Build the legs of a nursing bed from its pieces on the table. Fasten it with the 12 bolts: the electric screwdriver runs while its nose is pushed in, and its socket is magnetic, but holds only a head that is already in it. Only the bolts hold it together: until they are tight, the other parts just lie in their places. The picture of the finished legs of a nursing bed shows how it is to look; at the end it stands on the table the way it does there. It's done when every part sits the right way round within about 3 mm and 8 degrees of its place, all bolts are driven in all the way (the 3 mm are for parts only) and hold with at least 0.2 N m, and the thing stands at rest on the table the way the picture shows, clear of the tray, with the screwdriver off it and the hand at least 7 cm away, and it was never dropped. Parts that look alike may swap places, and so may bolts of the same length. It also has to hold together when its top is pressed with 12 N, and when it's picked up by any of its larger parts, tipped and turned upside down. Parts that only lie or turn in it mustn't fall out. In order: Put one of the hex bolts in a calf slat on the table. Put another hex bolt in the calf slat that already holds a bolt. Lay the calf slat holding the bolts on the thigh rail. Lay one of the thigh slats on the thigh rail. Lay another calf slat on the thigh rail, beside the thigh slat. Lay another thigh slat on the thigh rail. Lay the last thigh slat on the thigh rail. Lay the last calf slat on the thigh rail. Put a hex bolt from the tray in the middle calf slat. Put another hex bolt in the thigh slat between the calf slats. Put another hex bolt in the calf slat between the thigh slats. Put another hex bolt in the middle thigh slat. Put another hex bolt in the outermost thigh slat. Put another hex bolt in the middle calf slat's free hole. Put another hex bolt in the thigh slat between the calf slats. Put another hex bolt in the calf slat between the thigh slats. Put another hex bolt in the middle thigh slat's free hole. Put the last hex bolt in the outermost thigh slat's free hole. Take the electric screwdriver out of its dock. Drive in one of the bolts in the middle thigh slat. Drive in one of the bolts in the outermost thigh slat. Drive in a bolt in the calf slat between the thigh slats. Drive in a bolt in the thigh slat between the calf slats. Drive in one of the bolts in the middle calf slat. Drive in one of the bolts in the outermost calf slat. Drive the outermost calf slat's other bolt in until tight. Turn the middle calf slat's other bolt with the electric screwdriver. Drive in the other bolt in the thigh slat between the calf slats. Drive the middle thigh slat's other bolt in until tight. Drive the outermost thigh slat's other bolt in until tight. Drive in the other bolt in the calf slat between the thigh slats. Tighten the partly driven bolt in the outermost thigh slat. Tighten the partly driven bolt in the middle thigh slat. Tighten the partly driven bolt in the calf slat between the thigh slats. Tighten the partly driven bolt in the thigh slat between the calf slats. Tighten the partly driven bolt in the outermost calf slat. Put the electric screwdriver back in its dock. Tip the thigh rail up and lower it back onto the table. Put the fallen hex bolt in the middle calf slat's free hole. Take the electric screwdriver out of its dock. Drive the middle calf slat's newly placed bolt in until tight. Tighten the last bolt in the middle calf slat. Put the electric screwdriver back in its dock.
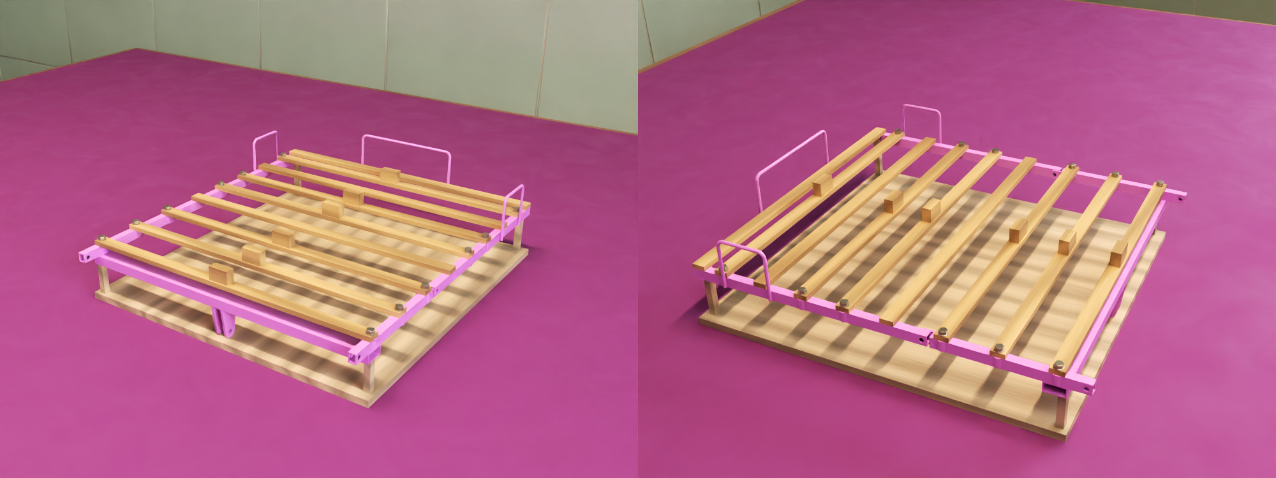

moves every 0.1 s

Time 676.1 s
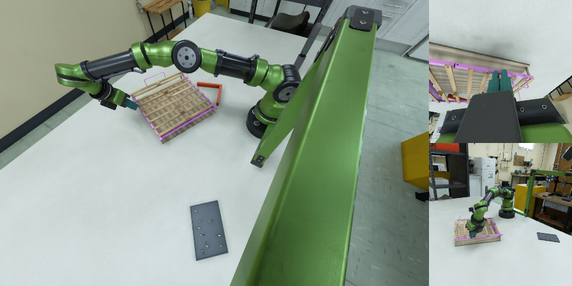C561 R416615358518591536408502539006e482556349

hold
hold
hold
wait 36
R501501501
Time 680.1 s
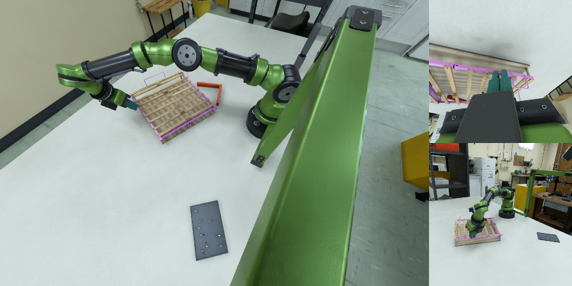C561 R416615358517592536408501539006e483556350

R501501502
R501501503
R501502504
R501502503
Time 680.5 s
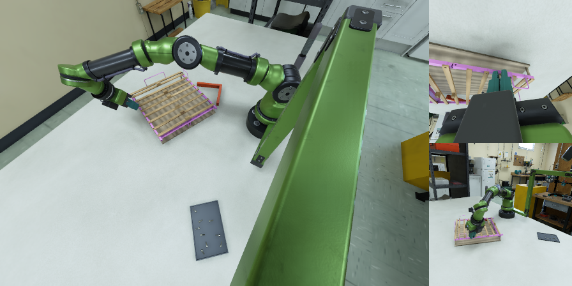C561 R416616359517592537408501539006e483555351

R501502502
R501502500
R500502500
R500502500
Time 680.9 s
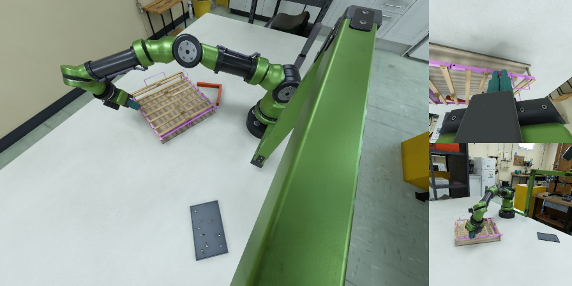C561 R417617359517592536408501539006e483555352

R500501500500499499500
hold
R500500500500500500500
hold
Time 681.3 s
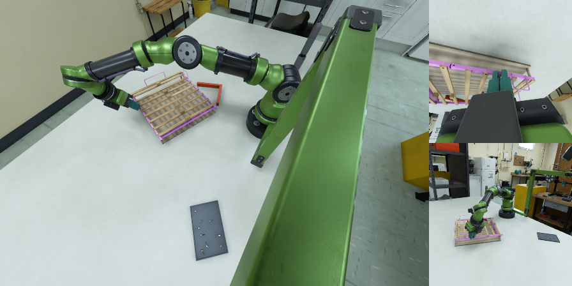C561 R417617359517591537408502539006e483555351

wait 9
R500501500
R500501499500500500505
R500501499
hold
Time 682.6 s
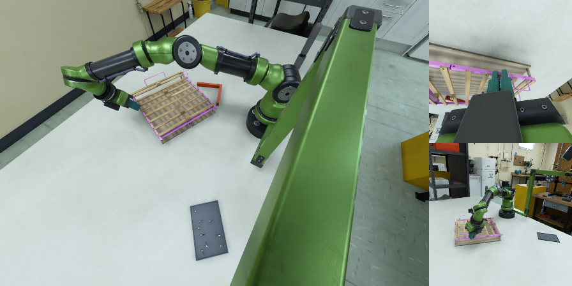C561 R417617359517591537408502539007e483555351

hold
hold
hold
hold
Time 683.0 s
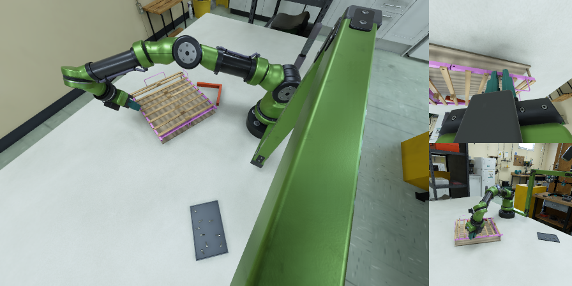C561 R417617359517591537408502539011e483555351

hold
hold
hold
hold
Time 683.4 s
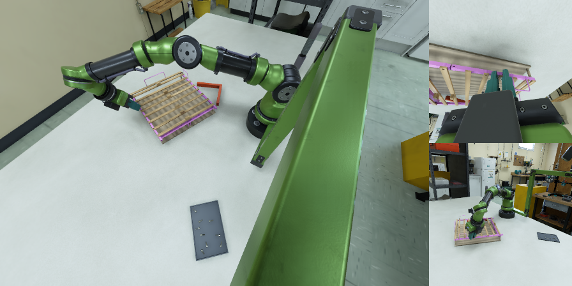C561 R417617359517591537408502539011e483555351

hold
hold
hold
hold
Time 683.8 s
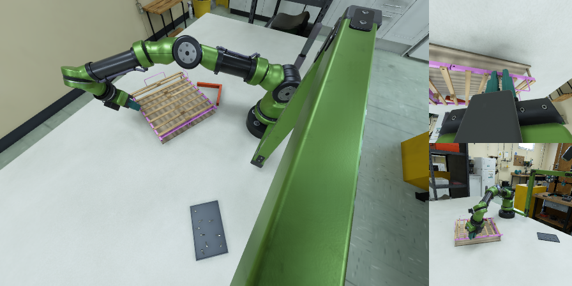C561 R417617359517591537408502539011e483555351

hold
hold
hold
hold
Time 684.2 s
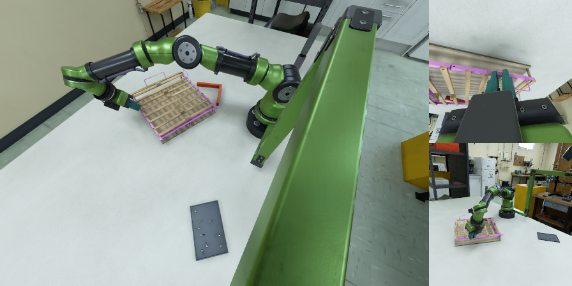C561 R417617359517591537408502539011e483555351

hold
hold
hold
hold
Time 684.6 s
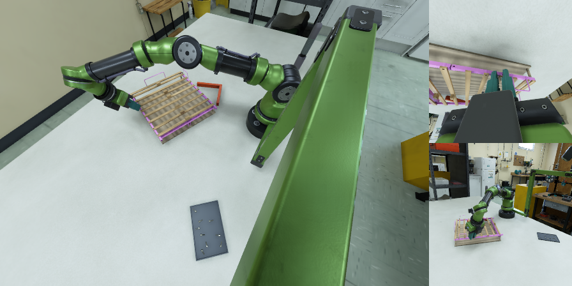C561 R417617359517591537408502539011e483555351

hold
hold
hold
hold
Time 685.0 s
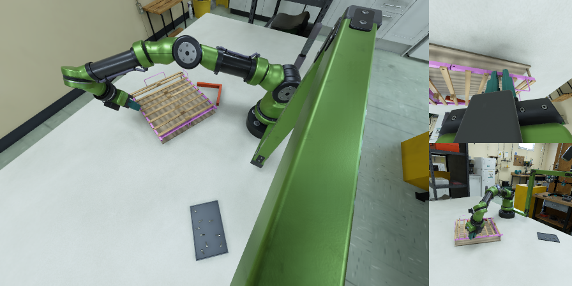C561 R417617359517591537408502539011e483555351

hold
hold
hold
hold
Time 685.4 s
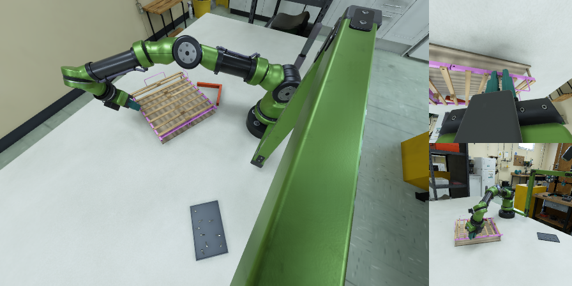C561 R417617359517591537408502539011e483555351

hold
hold
hold
hold
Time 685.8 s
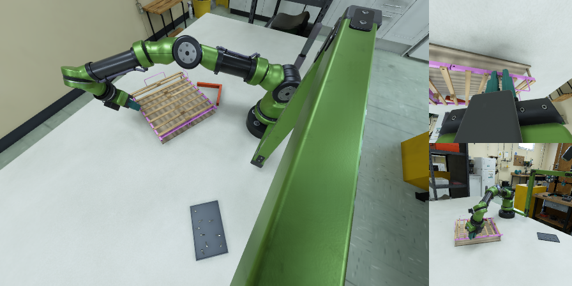C561 R417617359517591537408502539011e483555351

hold
hold
hold
hold
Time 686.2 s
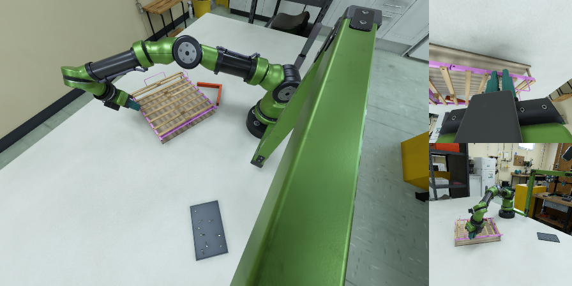C561 R417617359517591537408502539011e483555351

hold
hold
hold
hold
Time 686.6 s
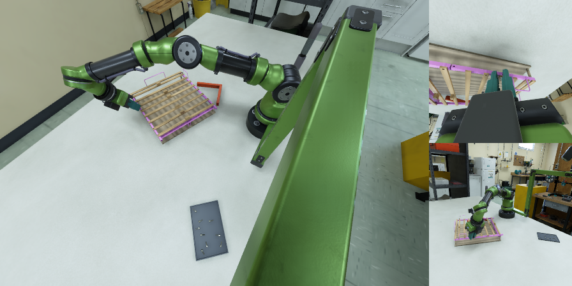C561 R417617359517591537408502539011e483555351

hold
hold
hold
hold
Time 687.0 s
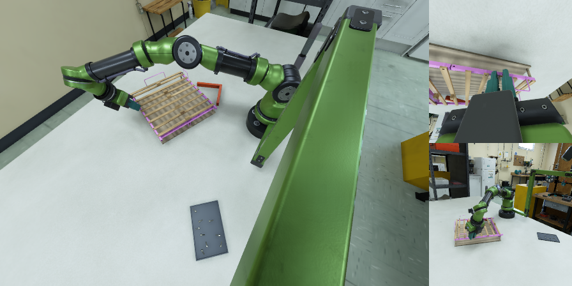C561 R417617359517591537408502539011e483555351

hold
hold
hold
hold
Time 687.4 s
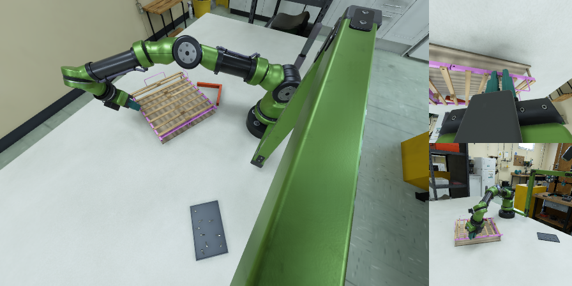C561 R417617359517591537408502539011e483555351

hold
hold
hold
hold
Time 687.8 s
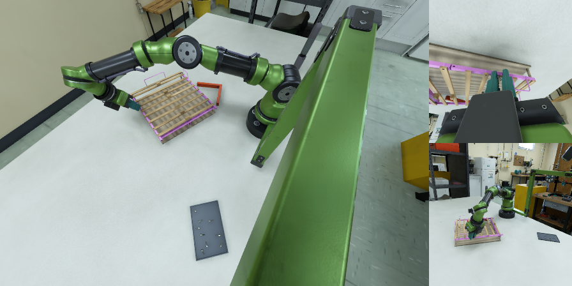C561 R417617359517591537408502539011e483555351

hold
hold
hold
hold
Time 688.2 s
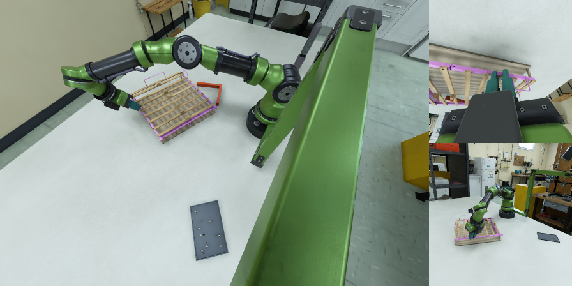C561 R417617359517591537408502539011e483555351

hold
hold
hold
hold
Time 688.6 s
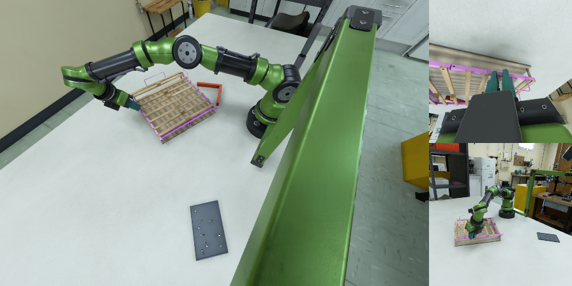C561 R417617359517591537408502539011e483555351

hold
hold
hold
hold
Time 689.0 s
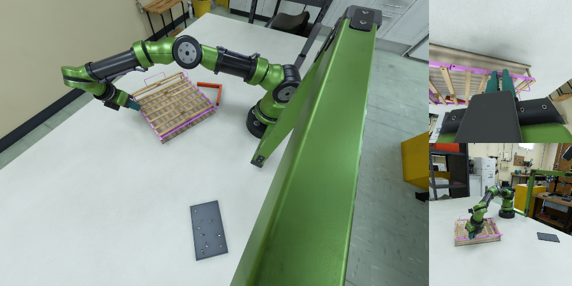C561 R417617359517591537408502539011e483555351

hold
hold
hold
hold
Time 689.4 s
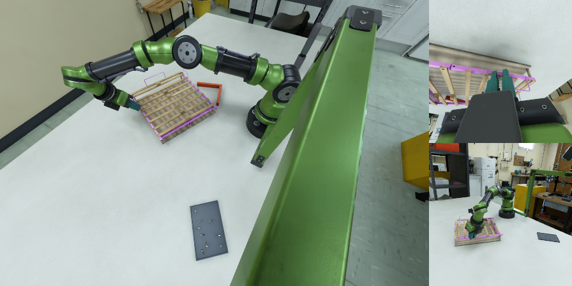C561 R417617359517591537408502539011e483555351

hold
hold
hold
hold
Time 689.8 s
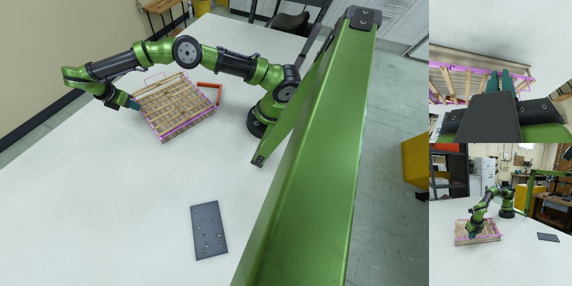C561 R417617359517591537408502539011e483555351

hold
hold
hold
hold
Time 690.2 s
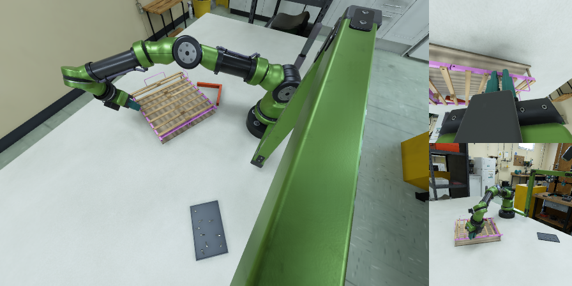C561 R417617359517591537408502539011e483555351

hold
hold
hold
hold
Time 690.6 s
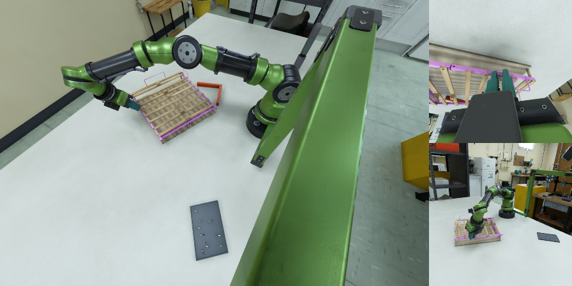C561 R417617359517591537408502539011e483555351

hold
hold
hold
hold
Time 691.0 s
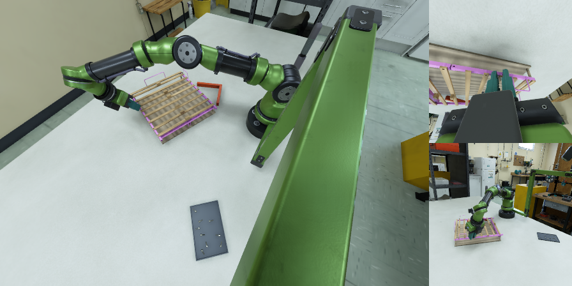C561 R417617359517591537408502539011e483555351

hold
hold
hold
hold
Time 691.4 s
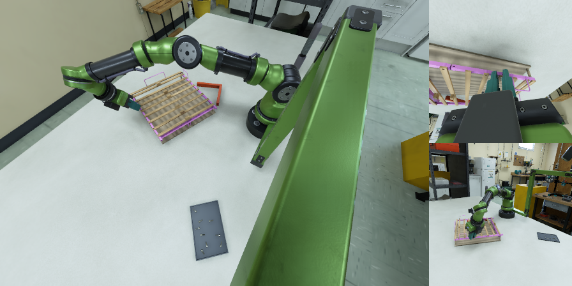C561 R417617359517591537408502539011e483555351

hold
hold
hold
hold
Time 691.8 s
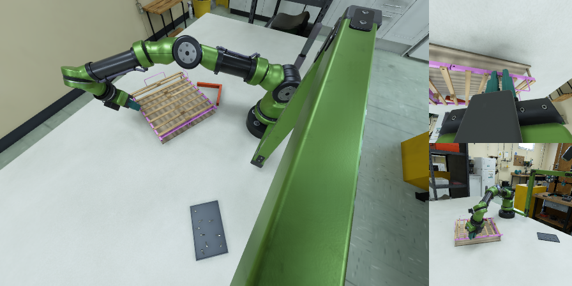C561 R417617359517591537408502539011e483555351

hold
hold
hold
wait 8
R500496497
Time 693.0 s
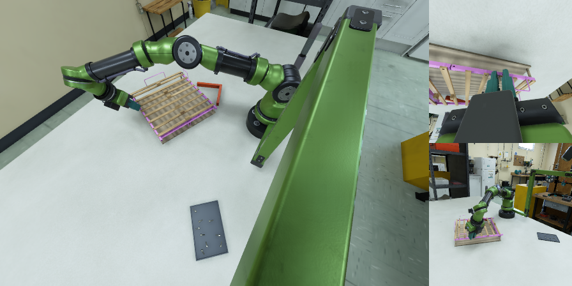C561 R417617359517591537408502539011e483555351

R500492493498499501503
R500490482496497502500
R501490471493495502500
R502492456490492503500
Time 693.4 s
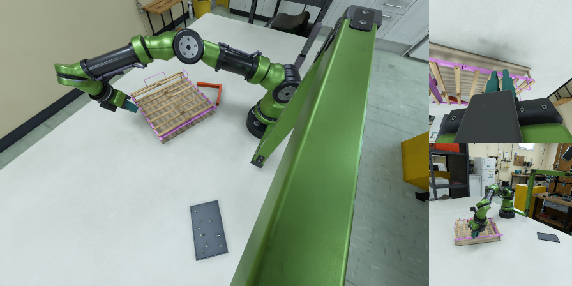C561 R417614352514594532406502535014e484551351

R503493448488491504495e506484503
R506495443487490504500
R510497443486490504500
R512498445486491503504
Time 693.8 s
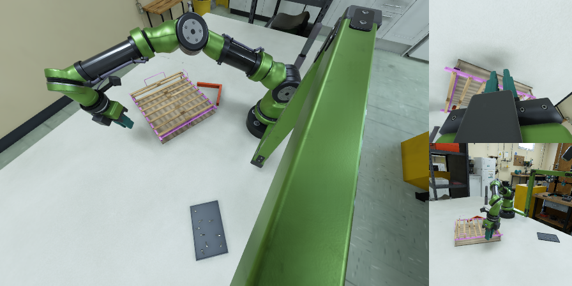C561 R419612332506598518403502522014e487544352

R513499447487491502500
R514499446486491502500
R516499445485490502500e500500504
R519500446485490501500
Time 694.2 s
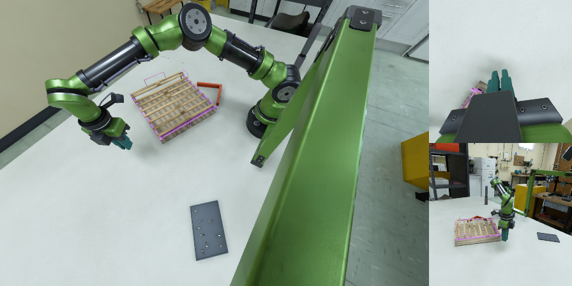C561 R425611309501600499400501508008e488542352

R522502447486490500500
R525502449486490500500
R526501450485490499500
R526501454485490498500e495511504
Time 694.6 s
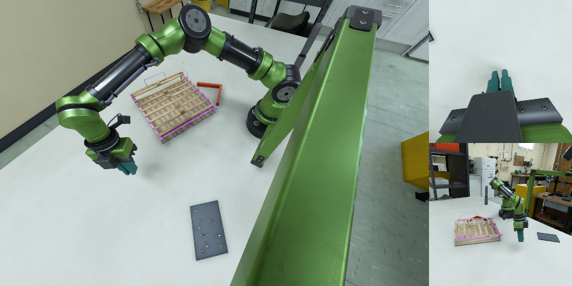C561 R436612284503597476400501491008e487544353

R527502455486490498500
R530502456486491498500
R534501455486490497500
R537501456486490497500e493518500
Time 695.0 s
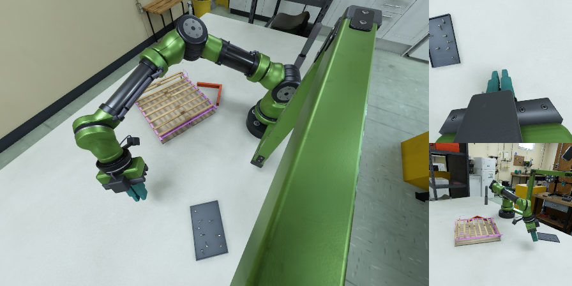C561 R449613265511590458403501476008e485549353

R539502458486490496500
R539503462486490496500
R540503465486490495500
R541505466487490495500
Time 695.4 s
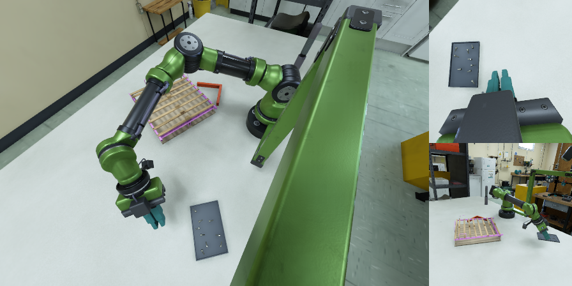C561 R465614248524579443408501462008e482557351

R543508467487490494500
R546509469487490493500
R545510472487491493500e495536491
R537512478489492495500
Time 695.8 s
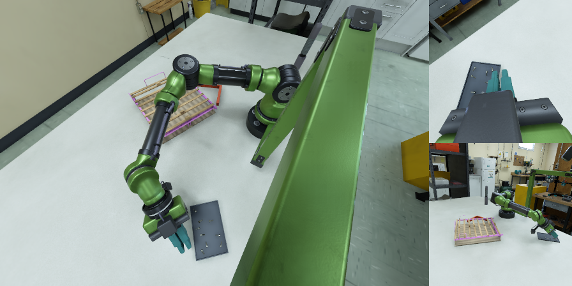C561 R484617235540564434414501449008e480570347

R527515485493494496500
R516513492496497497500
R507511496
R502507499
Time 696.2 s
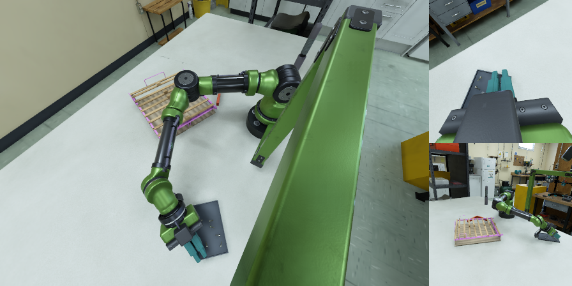C561 R492622230546557432417500444008e480578345

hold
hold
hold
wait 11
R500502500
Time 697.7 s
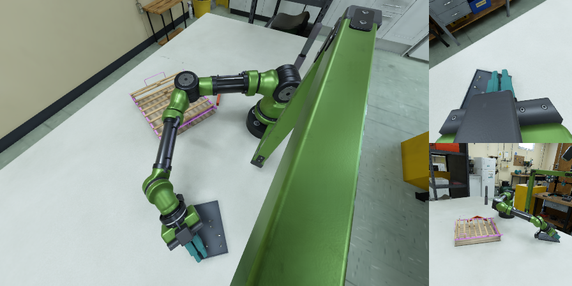C561 R492624230546558432417500444008e480579345

R501504500
R501506500
R502507500
R501506500
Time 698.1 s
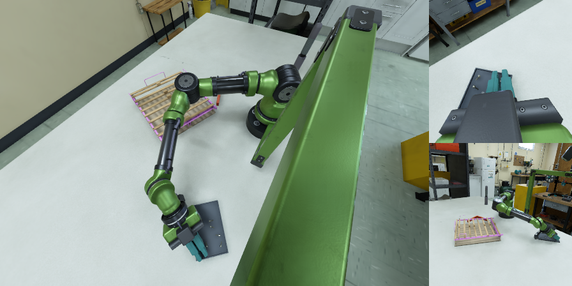C561 R493626230546558432417500444008e480580345

R500504500
R500503500
hold
R500502500
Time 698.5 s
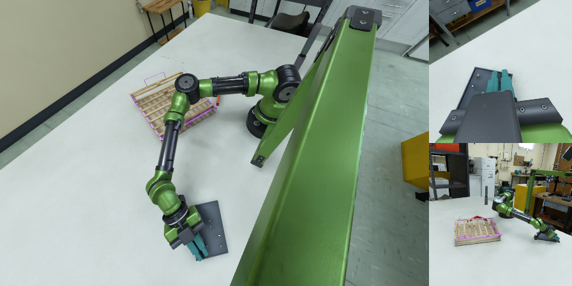C561 R493627230546558432417500444008e480580345

R500502500500501500497
hold
hold
hold
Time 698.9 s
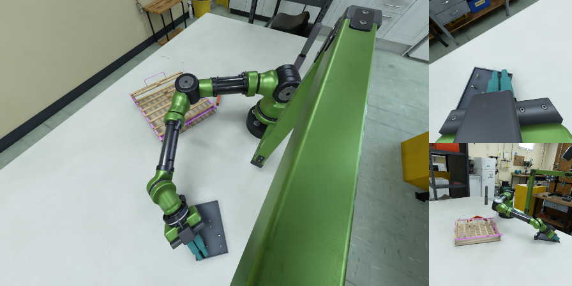C561 R493627230545557432417500445006e480581345

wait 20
R500500500500500500497
R499496500
R497490502501500501500
R488483507503503502500
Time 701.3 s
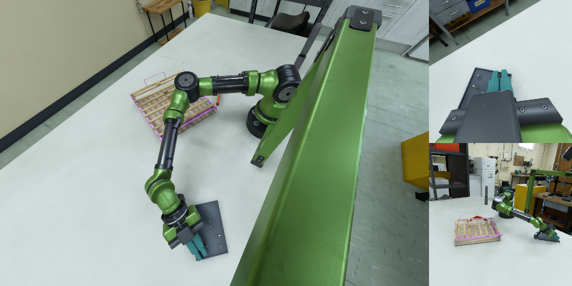C561 R492625231544559432416500445006e480579345

R478480512506505504500
R467483519509507505500e502470510
R461487524511509506500
R457489530513511507500
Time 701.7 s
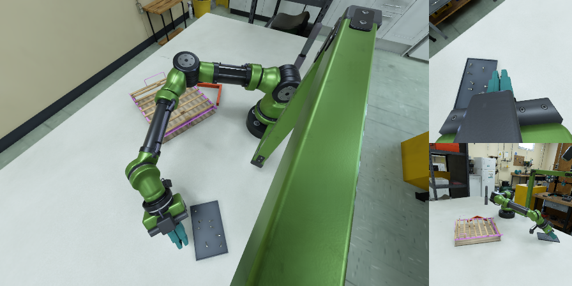C561 R480619238534569435411500454006e480567349

R456490534514511507500
R456492536514511506500e507472509
R459493535514510505500
R461494538514510505500
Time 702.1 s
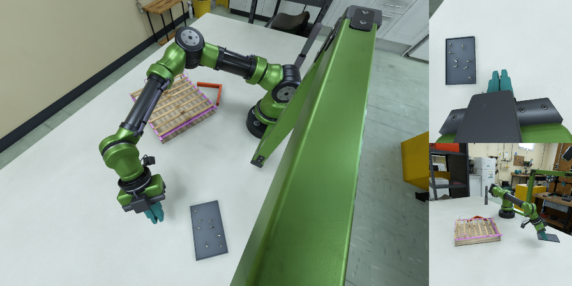C561 R459614255516584449405500470006e483554353

R463494541515511505500
R465495543515511504500
R468495543514511503500
R469496545514511502500e506487502
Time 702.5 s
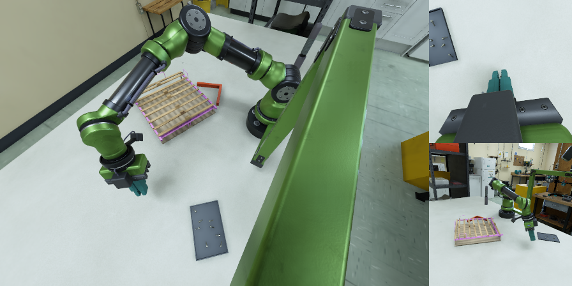C561 R447612271505593464401499484006e487544354

R470496547515511502500
R472496548516510502500
R475496548515510501500
R479497547514510500500
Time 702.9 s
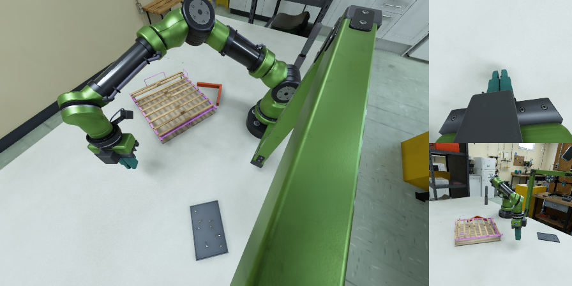C561 R433610294498599487400499502006e490539354

R481497548514510500500
R483496551515511499500
R484497554516511498500e500500498
R486498554515510498500
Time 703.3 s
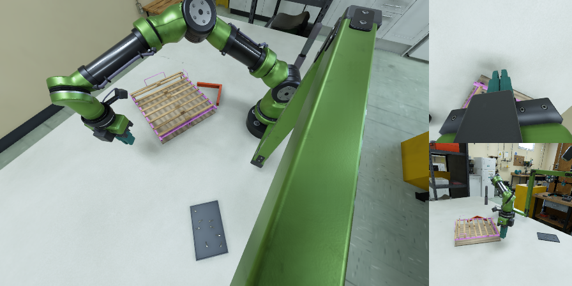C561 R426609316500600509401498517006e491538353

R488499554515510498500
R490500555515511497500
R492502554515511496500
R494505550514510496500
